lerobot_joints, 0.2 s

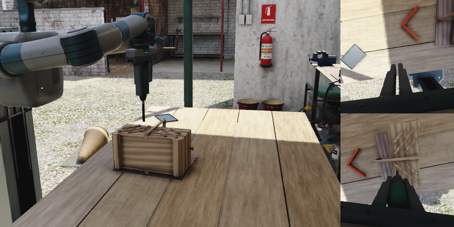R joints 98 21 -81 103 -79 100 -76, 549 -36 1058, 0 0 -100, -34 -94 0, 32. L joints 91 61 -71 125 -78 106 -115, 468 323 1044, -1 0 -100, -1 -100 0, 7. Torso joints 676. Base. Camera 962 -1292 1329, -23 94 -26, 97 23 -2
{"right_j1.pos": 98.3, "right_j2.pos": 21.2, "right_j3.pos": -80.9, "right_j4.pos": 103.2, "right_j5.pos": -79.5, "right_j6.pos": 99.6, "right_j7.pos": -76.3, "right_grip.pos": 25, "left_j1.pos": 90.9, "left_j2.pos": 61.2, "left_j3.pos": -70.8, "left_j4.pos": 125.1, "left_j5.pos": -77.8, "left_j6.pos": 106.0, "left_j7.pos": -114.8, "left_grip.pos": 6, "t1.pos": 675.6, "forward.pos": 0.0, "left.pos": 0.0, "turn_left.pos": 0.0}

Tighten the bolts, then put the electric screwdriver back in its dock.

{"right_j1.pos": 97.6, "right_j2.pos": 21.0, "right_j3.pos": -81.4, "right_j4.pos": 100.3, "right_j5.pos": -81.0, "right_j6.pos": 99.4, "right_j7.pos": -79.2, "right_grip.pos": 18, "left_j1.pos": 90.9, "left_j2.pos": 61.2, "left_j3.pos": -70.8, "left_j4.pos": 125.1, "left_j5.pos": -77.8, "left_j6.pos": 106.0, "left_j7.pos": -114.8, "left_grip.pos": 7, "t1.pos": 675.8, "forward.pos": 0.0, "left.pos": 0.0, "turn_left.pos": 0.0}
